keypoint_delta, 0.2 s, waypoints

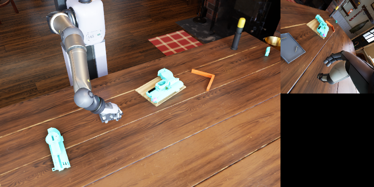R -115 785 715, -1 100 4, 91 -1 41, 32, tips 12 17 105, 20 62 106, 5 62 105, -8 34 56. Base. Camera 884, 1 67 74, 100 -1 0

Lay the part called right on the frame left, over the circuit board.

R503500501495499496502500503t500499501m500500500r500500500 B500500500
